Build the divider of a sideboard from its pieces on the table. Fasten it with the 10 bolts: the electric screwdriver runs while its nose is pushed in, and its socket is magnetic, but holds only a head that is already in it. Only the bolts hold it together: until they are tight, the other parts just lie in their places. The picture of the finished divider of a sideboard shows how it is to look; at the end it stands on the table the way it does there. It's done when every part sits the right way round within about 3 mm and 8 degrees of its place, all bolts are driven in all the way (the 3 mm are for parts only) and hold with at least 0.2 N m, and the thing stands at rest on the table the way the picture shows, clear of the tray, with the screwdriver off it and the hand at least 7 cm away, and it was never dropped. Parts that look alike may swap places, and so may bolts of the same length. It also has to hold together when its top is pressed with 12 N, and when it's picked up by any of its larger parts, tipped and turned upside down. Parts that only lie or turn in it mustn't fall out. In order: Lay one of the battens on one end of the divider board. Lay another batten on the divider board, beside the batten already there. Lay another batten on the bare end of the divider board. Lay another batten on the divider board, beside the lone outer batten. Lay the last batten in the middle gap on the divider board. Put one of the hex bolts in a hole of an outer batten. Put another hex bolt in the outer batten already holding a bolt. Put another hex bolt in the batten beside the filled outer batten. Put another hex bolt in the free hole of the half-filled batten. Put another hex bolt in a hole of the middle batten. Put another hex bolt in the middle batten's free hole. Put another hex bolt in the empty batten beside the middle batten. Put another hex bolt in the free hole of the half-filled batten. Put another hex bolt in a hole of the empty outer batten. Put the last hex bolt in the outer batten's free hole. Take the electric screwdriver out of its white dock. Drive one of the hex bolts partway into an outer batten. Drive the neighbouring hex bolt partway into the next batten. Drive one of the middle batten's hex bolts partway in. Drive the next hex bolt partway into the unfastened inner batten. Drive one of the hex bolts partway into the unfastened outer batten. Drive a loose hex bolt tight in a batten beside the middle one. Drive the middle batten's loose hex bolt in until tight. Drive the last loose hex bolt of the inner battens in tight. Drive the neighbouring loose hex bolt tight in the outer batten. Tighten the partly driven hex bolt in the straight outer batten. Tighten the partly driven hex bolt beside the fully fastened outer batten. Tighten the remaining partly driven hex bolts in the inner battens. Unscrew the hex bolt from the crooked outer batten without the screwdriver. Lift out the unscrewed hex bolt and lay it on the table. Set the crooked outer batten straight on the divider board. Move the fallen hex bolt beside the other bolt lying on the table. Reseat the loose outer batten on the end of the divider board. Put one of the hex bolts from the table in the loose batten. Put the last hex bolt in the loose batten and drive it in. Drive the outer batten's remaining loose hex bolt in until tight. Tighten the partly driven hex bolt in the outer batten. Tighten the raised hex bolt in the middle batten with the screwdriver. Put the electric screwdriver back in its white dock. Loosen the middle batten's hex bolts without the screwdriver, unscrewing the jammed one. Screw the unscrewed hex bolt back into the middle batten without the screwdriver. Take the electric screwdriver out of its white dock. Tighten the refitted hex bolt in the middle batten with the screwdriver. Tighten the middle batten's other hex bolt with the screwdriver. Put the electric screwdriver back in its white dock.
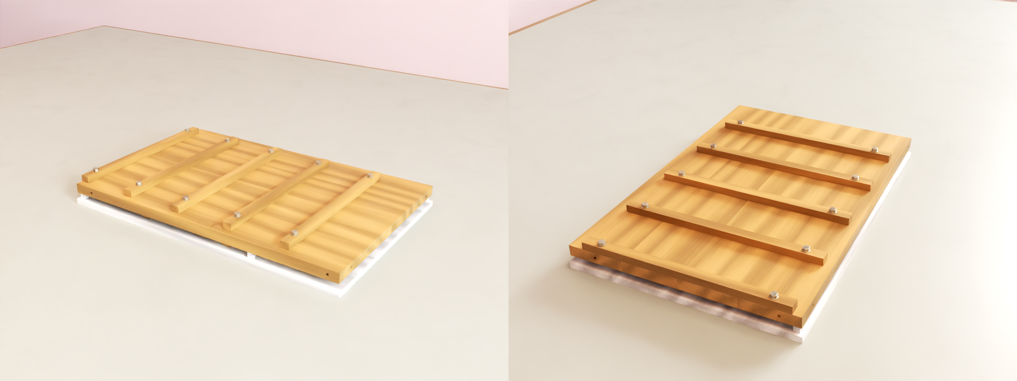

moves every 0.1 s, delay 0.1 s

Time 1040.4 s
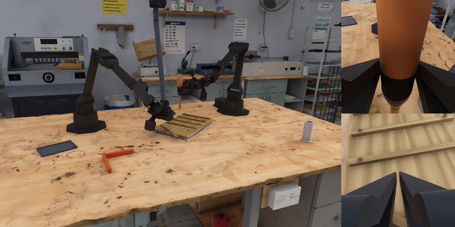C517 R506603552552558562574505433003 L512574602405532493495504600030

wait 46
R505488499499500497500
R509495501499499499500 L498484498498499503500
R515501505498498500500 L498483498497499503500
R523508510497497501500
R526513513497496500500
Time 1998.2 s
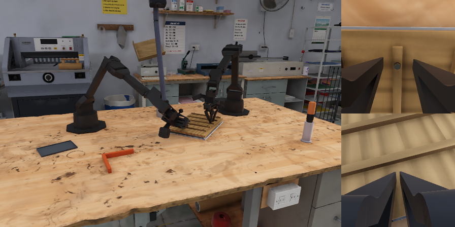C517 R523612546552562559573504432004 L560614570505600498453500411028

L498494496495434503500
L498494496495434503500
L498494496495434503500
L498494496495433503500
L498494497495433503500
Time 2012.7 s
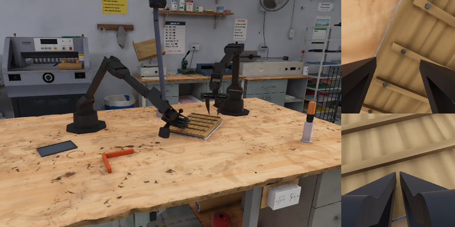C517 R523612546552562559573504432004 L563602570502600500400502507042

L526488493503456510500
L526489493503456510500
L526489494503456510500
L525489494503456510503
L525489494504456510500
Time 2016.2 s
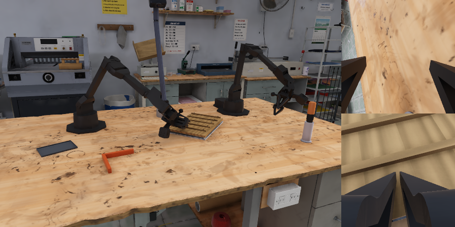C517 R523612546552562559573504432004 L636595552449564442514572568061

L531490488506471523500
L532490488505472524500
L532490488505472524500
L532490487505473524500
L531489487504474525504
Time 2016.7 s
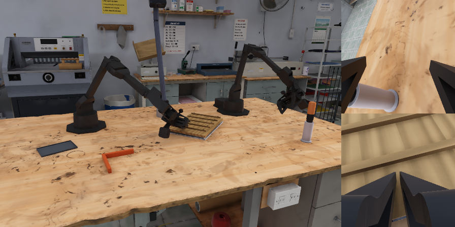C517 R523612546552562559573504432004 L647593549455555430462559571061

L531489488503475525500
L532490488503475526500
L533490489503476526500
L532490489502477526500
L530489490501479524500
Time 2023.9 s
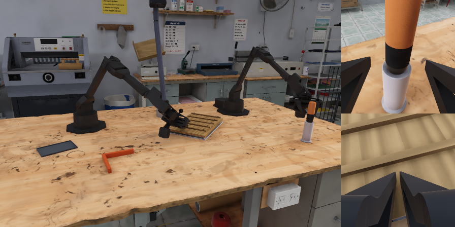C517 R523612546552562559573504432004 L664592532470539413406503533048

L497492475
L499492482
hold
L502492493
L503492495498499499503
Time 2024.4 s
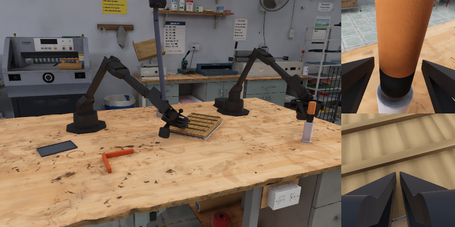C517 R523612546552562559573504432004 L662593525470539413406503533045

hold
L502492496498499499460
L502492496498499499460
L502492496498500499460
L501492497498500499464
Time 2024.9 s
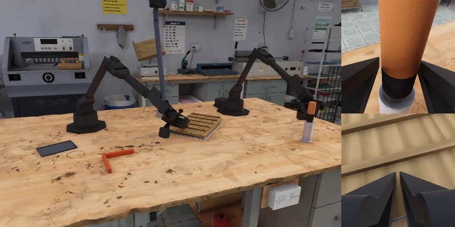C517 R523612546552562559573504432004 L662593524471539412406503533032

L502492497
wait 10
L501484497497500498500
L501472497495500497500
L501461497
L502450498
L503438498
L503432498
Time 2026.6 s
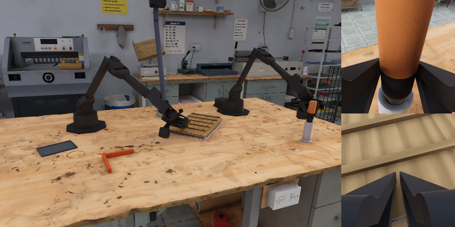C517 R523612546552562559573504432004 L662589524471539413405502532030

L502431499
L501431499495500495500
L499430500495499495500
L498429501
L488435505496500496500
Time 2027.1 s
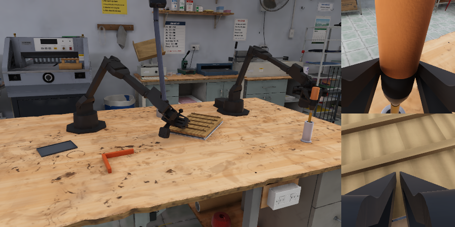C517 R523612546552562559573504432004 L663572524472539412405502531030

L474446511497501497500
L457460518497503499500
L443475523497504500500
L435486526497505501500
L432490527496506501500
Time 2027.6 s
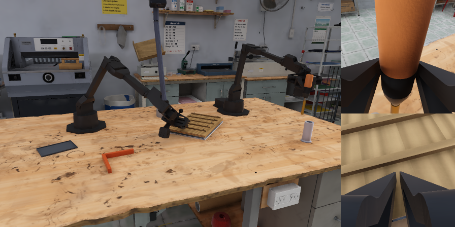C517 R523612546552562559573504432004 L653562528470540413406501533030

L431492528496506501500
L432493528496507501500
L432494528496507500500
L432495528496508500500
L433495529495509500500
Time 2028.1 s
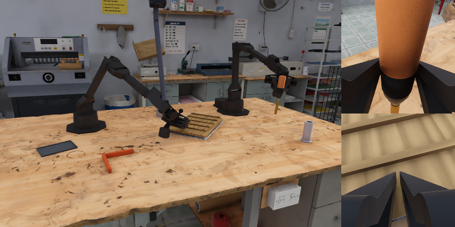C517 R523612546552562559573504432004 L626565539461539417409499542030

L433496529495510500500
L434496529495511500500
L434496528495512500500
L434497528495514500500
L434497528496515500500
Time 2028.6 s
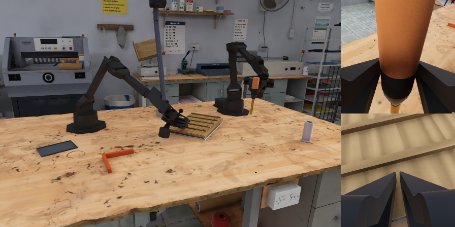C517 R523612546552562559573504432004 L599568550449538423417501555030

L434498529496516500500
L433498529496516501500
L434501529497517501500
L435504527498517501500
L441505525499516500500
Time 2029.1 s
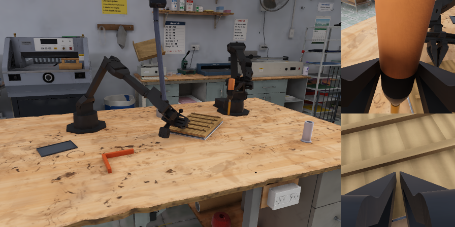C517 R523612546552562559573504432004 L572572561433537436432502573030

L448506522499514500500
L462505517500511500500
L477502510
L489499504500503502500
hold
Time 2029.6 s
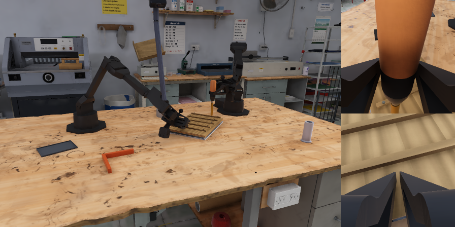C517 R523612546552562559573504432004 L553575570422537450447503585030

hold
hold
L499496500499500501500
hold
hold
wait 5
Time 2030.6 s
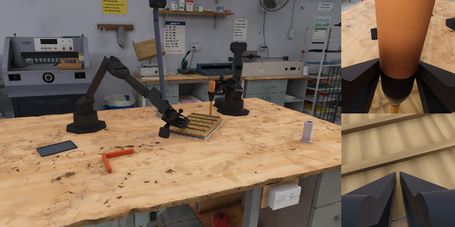C517 R523612546552562559573504432004 L552576571421537451448503585030

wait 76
L499494499
L500498500
L502503501
L504509502
L505512502499501502500
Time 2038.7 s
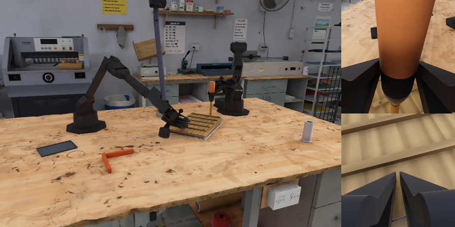C517 R523612546552562559573504432004 L552577571421537451448504585030

L504509500499503502500
L502504498499505502500
L500501498499505502500
L499499498498505501500
hold
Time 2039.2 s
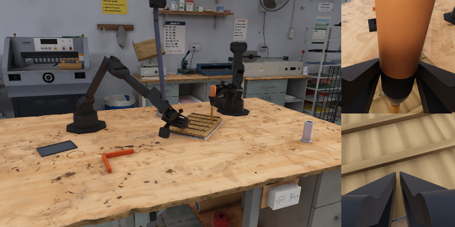C517 R523612546552562559573504432004 L554582572419537454452503588030

hold
hold
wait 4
L499493495498501502500
L499494496498502502500
L499496496498503501500
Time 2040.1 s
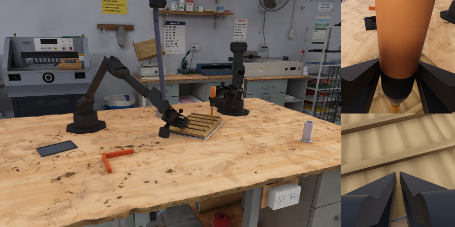C517 R523612546552562559573504432004 L554583573418537457455503589030

L500498496498504501500
L500498496498504501500
L500498496498504502500
L500500497499502501500
L500504499501501499500
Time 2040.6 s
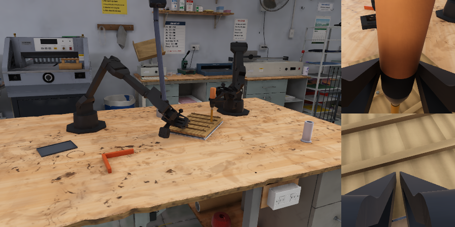C517 R523612546552562559573504432004 L554585573416537461459502591030

L500507500
L500509501502500498500
L500509501
hold
L501506502502500498500
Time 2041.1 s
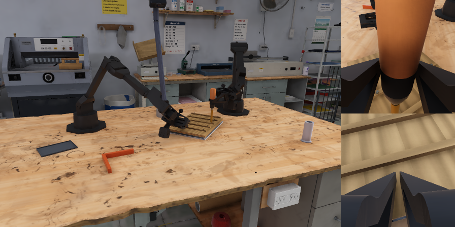C517 R523612546552562559573504432004 L554586572415537462459502591030

L501506502
hold
hold
hold
hold
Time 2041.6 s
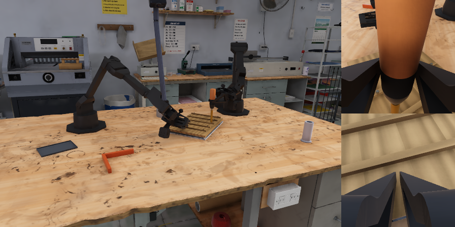C517 R523612546552562559573504432004 L554586572416537462459502591030

hold
L502508502
hold
L502509502
hold
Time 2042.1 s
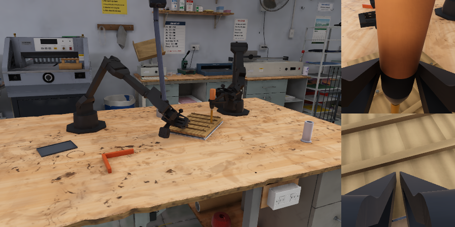C517 R523612546552562559573504432004 L554586572416537462460502591030

hold
hold
hold
L502508502
hold
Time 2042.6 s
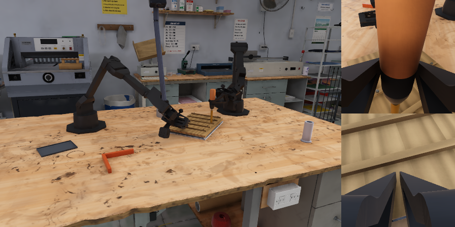C517 R523612546552562559573504432004 L554587572416537462459502591030

hold
hold
hold
hold
hold
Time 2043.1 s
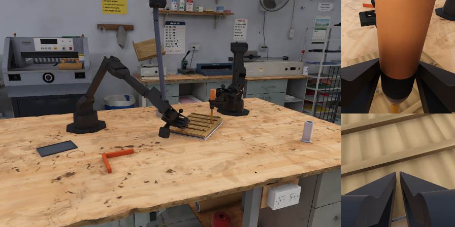C517 R523612546552562559573504432004 L554587572416537462459501591030

hold
hold
hold
hold
hold
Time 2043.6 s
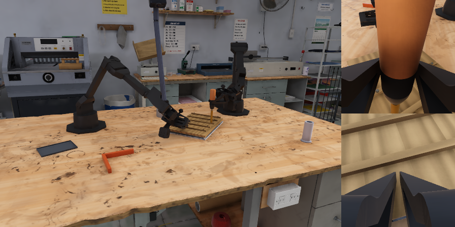C517 R523612546552562559573504432004 L554587572416537462459502591030

L501502502500500499500
L499493500498499501500
L499487499497499502500
L498485499497498502500
L497482499496498501500
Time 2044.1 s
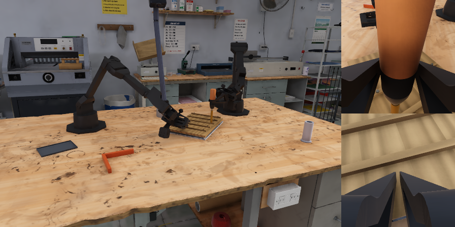C517 R523612546552562559573504432004 L554586572416537461458501591030

L497475498495499501500
L497467498495499501500
L495463498495501501500
L486463503495503500500
L473468511495508501500
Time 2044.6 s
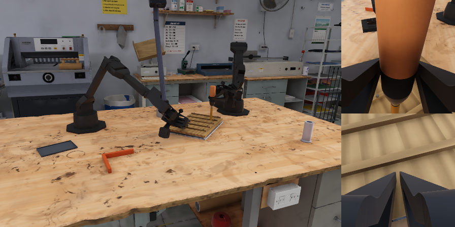C517 R523612546552562559573504432004 L553580572416537460457502590030

L459474519496512501500
L447482525497515501500
L441486528498516501500
L439489529498517502500
L443490527499516502500
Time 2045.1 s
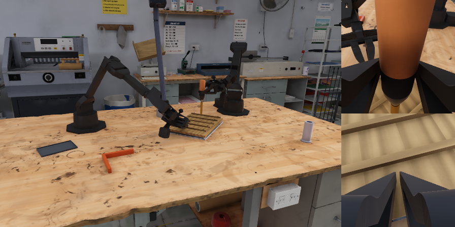C517 R523612546552562559573504432004 L538576580411537472472503596030

L451489522498513503500
L463490515498509502500
L476491508498505502500
L487492502
hold
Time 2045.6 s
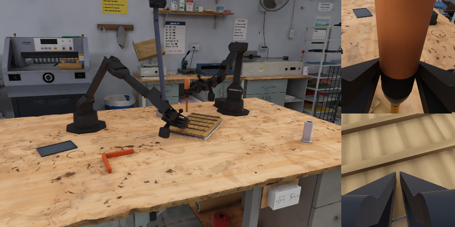C517 R523612546552562559573504432004 L521576591408537489489503599030

hold
hold
hold
hold
hold
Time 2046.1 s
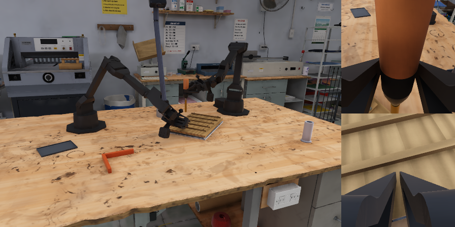C517 R523612546552562559573504432004 L520576591408537489490503599030

hold
hold
hold
hold
hold
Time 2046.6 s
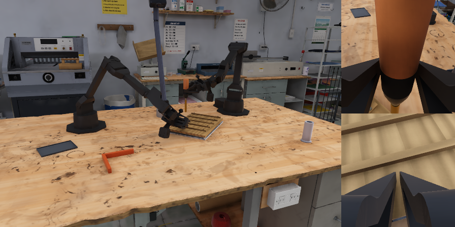C517 R523612546552562559573504432004 L520576591408537489490503599030

hold
hold
hold
hold
hold
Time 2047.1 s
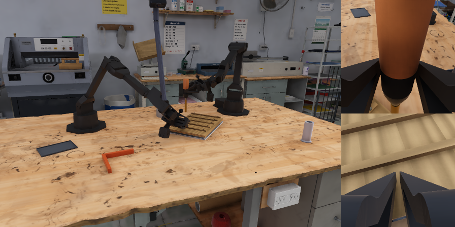C517 R523612546552562559573504432004 L520576591408537489490503599030

hold
hold
hold
hold
hold
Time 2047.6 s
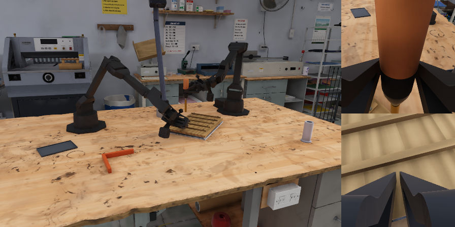C517 R523612546552562559573504432004 L520576591408537489490503599030

hold
hold
hold
hold
hold
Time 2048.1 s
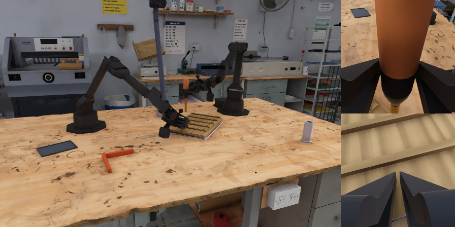C517 R523612546552562559573504432004 L520576591408537489490503599030

hold
hold
hold
hold
hold
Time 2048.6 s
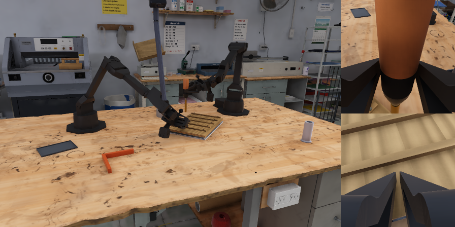C517 R523612546552562559573504432004 L520576591408537489490503599030

hold
hold
hold
hold
hold
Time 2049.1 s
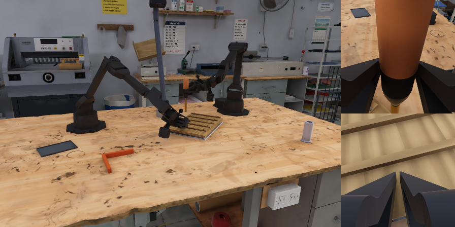C517 R523612546552562559573504432004 L520576591408537489490503599030

hold
hold
hold
hold
hold
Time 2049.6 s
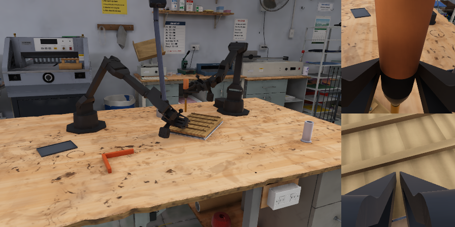C517 R523612546552562559573504432004 L520576591408537489490503599030

hold
hold
hold
hold
hold
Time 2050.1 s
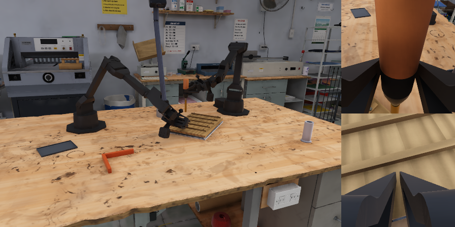C517 R523612546552562559573504432004 L520576591408537489490503599030

hold
hold
hold
hold
hold
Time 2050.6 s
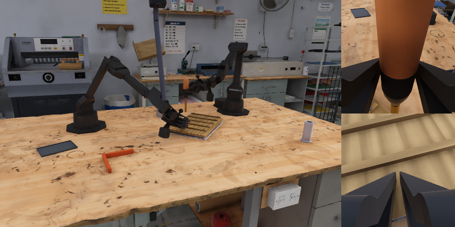C517 R523612546552562559573504432004 L520576591408537489490503599030

hold
hold
hold
hold
hold
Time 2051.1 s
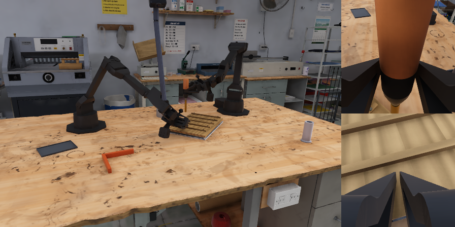C517 R523612546552562559573504432004 L520576591408537489490503599030

hold
hold
hold
hold
hold
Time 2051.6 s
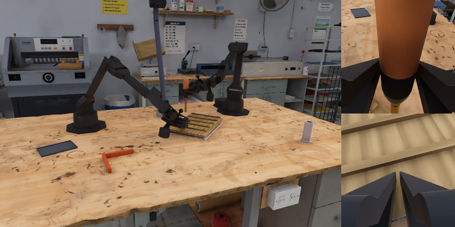C517 R523612546552562559573504432004 L520576591408537489490503599030

hold
hold
hold
hold
hold
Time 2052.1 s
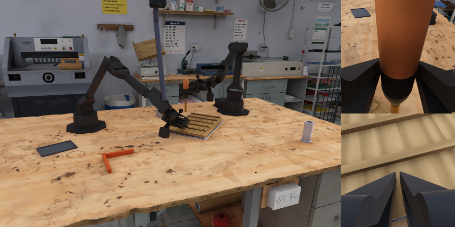C517 R523612546552562559573504432004 L520576591408537489490503599030

hold
hold
hold
hold
hold
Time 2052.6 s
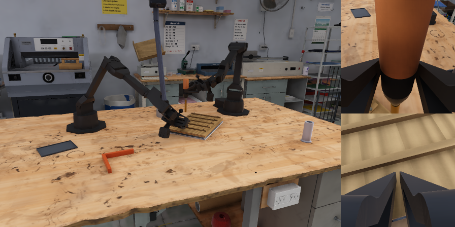C517 R523612546552562559573504432004 L520576591408537489490503599030

hold
hold
hold
hold
hold
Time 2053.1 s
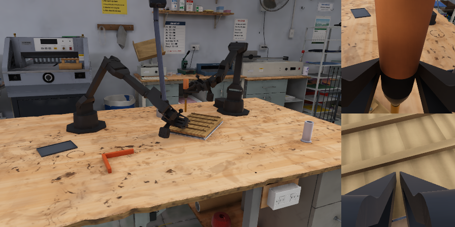C517 R523612546552562559573504432004 L520576591408537489490503599030

hold
hold
hold
hold
hold
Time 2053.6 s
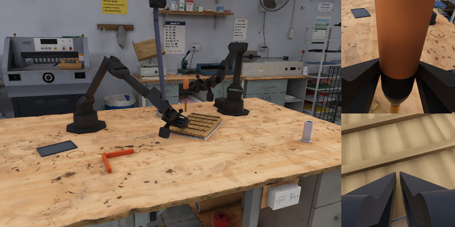C517 R523612546552562559573504432004 L520576591408537489490503599030

hold
hold
hold
hold
hold
